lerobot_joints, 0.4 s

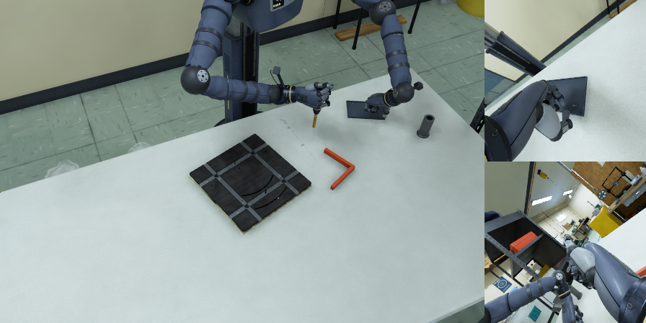R joints 59 54 -108 117 99 54 43, 475 -70 271, 26 96 12, 94 -28 18, 0, tips 54 100 78, 22 35 62, 5 30 59, -12 27 53, -27 39 71. L joints 72 9 -114 39 -68 92 19, 531 167 18, 5 -1 -100, 99 -15 5, 0, tips 18 -36 106, 19 -59 108, 6 -43 74, -10 -40 66, -21 -39 59. Torso joints 738. Base. Camera 1246 -1119 1369, -49 41 -77, 64 77 0
{"right_j1.pos": 59.2, "right_j2.pos": 54.5, "right_j3.pos": -108.1, "right_j4.pos": 116.8, "right_j5.pos": 98.7, "right_j6.pos": 53.9, "right_j7.pos": 43.1, "right_grip.pos": 0, "right_thumb_x.pos": 54.1, "right_thumb_y.pos": 99.8, "right_thumb_z.pos": 77.6, "right_index_x.pos": 22.2, "right_index_y.pos": 34.6, "right_index_z.pos": 62.3, "right_middle_x.pos": 5.5, "right_middle_y.pos": 30.4, "right_middle_z.pos": 59.0, "right_ring_x.pos": -11.5, "right_ring_y.pos": 26.6, "right_ring_z.pos": 53.5, "right_little_x.pos": -27.4, "right_little_y.pos": 39.3, "right_little_z.pos": 71.4, "left_j1.pos": 72.4, "left_j2.pos": 9.3, "left_j3.pos": -113.8, "left_j4.pos": 39.4, "left_j5.pos": -68.2, "left_j6.pos": 92.0, "left_j7.pos": 19.3, "left_grip.pos": 0, "left_thumb_x.pos": 17.8, "left_thumb_y.pos": -35.7, "left_thumb_z.pos": 106.5, "left_index_x.pos": 18.6, "left_index_y.pos": -58.6, "left_index_z.pos": 108.1, "left_middle_x.pos": 5.9, "left_middle_y.pos": -43.4, "left_middle_z.pos": 74.1, "left_ring_x.pos": -9.8, "left_ring_y.pos": -40.1, "left_ring_z.pos": 66.0, "left_little_x.pos": -21.1, "left_little_y.pos": -39.4, "left_little_z.pos": 59.4, "t1.pos": 737.8, "forward.pos": 0.0, "left.pos": 0.0, "turn_left.pos": 0.0}

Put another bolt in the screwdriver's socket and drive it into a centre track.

{"right_j1.pos": 59.3, "right_j2.pos": 54.6, "right_j3.pos": -108.1, "right_j4.pos": 117.0, "right_j5.pos": 98.9, "right_j6.pos": 53.7, "right_j7.pos": 42.8, "right_grip.pos": 0, "right_thumb_x.pos": 54.2, "right_thumb_y.pos": 99.8, "right_thumb_z.pos": 77.5, "right_index_x.pos": 22.1, "right_index_y.pos": 36.0, "right_index_z.pos": 61.2, "right_middle_x.pos": 5.3, "right_middle_y.pos": 32.4, "right_middle_z.pos": 58.6, "right_ring_x.pos": -10.9, "right_ring_y.pos": 27.8, "right_ring_z.pos": 51.3, "right_little_x.pos": -27.7, "right_little_y.pos": 39.9, "right_little_z.pos": 68.7, "left_j1.pos": 71.9, "left_j2.pos": 9.1, "left_j3.pos": -113.8, "left_j4.pos": 38.6, "left_j5.pos": -68.2, "left_j6.pos": 91.8, "left_j7.pos": 18.8, "left_grip.pos": 0, "left_thumb_x.pos": 17.7, "left_thumb_y.pos": -35.8, "left_thumb_z.pos": 106.5, "left_index_x.pos": 18.5, "left_index_y.pos": -58.7, "left_index_z.pos": 108.1, "left_middle_x.pos": 5.9, "left_middle_y.pos": -43.5, "left_middle_z.pos": 73.9, "left_ring_x.pos": -9.9, "left_ring_y.pos": -40.1, "left_ring_z.pos": 66.2, "left_little_x.pos": -20.5, "left_little_y.pos": -39.4, "left_little_z.pos": 59.2, "t1.pos": 737.9, "forward.pos": 0.0, "left.pos": 0.0, "turn_left.pos": 0.0}
